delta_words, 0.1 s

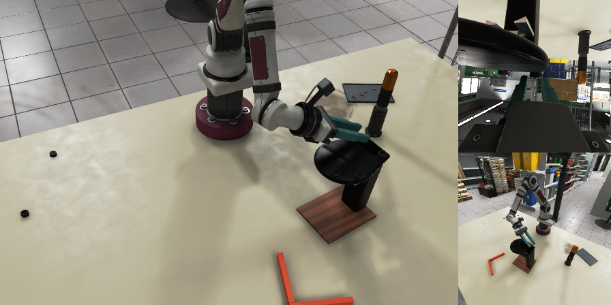R 301 655 751, 87 42 26, -28 -1 96, 26. Camera 871, 2 69 72, 100 -2 0

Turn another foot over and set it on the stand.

R left 15 up 12 near 5 cw 1
